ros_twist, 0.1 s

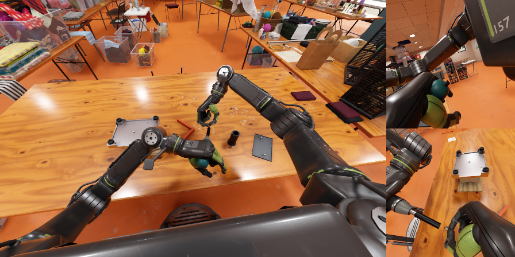R 435 -128 174, -71 -11 -70, 15 94 -30, 0, tips 18 41 106, 19 54 107, 7 45 63, -10 43 56, -22 42 51. L 229 -101 206, -47 -52 -72, 7 79 -61, 20, tips 15 -23 124, 15 -71 125, 7 -44 74, -9 -37 71, -22 -33 68. Base. Head -8 52. Camera 98 -11 611, 61 -8 -79, -14 -99 0

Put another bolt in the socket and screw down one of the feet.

right_twist: {linear: {x: -0.028, y: 0.000, z: 0.008}, angular: {x: 0.00, y: 0.00, z: 0.00}}
right_gripper: {position: 0.000}
right_thumb: {thumb_x: 0.000, thumb_y: 0.000, thumb_z: 0.000}
right_index: {index_x: 0.000, index_y: 0.000, index_z: 0.000}
right_middle: {middle_x: 0.000, middle_y: 0.000, middle_z: 0.000}
right_ring: {ring_x: 0.000, ring_y: 0.000, ring_z: 0.000}
right_little: {little_x: 0.000, little_y: 0.000, little_z: 0.000}
left_twist: {linear: {x: 0.000, y: 0.000, z: 0.000}, angular: {x: 0.00, y: 0.00, z: 0.00}}
left_gripper: {position: 0.019}
left_thumb: {thumb_x: 0.000, thumb_y: 0.000, thumb_z: 0.000}
left_index: {index_x: 0.000, index_y: 0.000, index_z: 0.000}
left_middle: {middle_x: 0.000, middle_y: 0.000, middle_z: 0.000}
left_ring: {ring_x: 0.000, ring_y: 0.000, ring_z: 0.000}
left_little: {little_x: 0.000, little_y: 0.000, little_z: 0.000}
cmd_vel: {linear: {x: 0.000, y: 0.000}, angular: {z: 0.00}}
head: {pan: 0.00, tilt: 0.00}
